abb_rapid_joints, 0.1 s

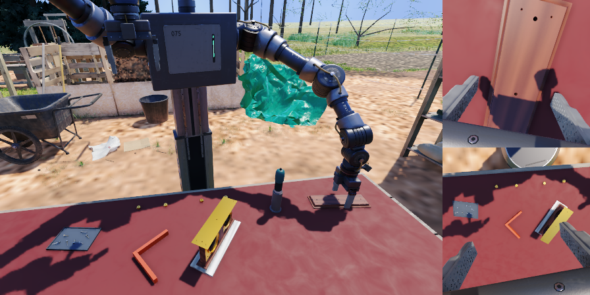R joints 132 37 -86 143 -78 43 -158, 324 -213 568, 1 0 -100, 0 100 0, 110. L joints 63 38 -118 45 -42 13 0, 516 509 30, 0 0 -100, 95 -30 0, 96. Torso joints 907. Base. Camera 1040 -177 665, -84 26 -48, 30 95 -2
T_ROB_R: MoveAbsJ [131.6,37.0,-85.7,143.2,-78.2,42.9,-157.8], vmax, fine, tool0;
T_ROB_R: g_MoveTo 110.0;
T_ROB_L: MoveAbsJ [62.7,38.4,-117.6,44.7,-42.2,12.7,-0.1], vmax, fine, tool0;
T_ROB_L: g_MoveTo 96.0;
Set_torso [906.6];
Set_base [0.0,0.0,0.0];

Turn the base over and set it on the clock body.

T_ROB_L: MoveAbsJ [61.7,37.5,-117.8,42.6,-41.6,13.6,-0.4], vmax, fine, tool0;
Set_base [-0.1,0.0,0.0];
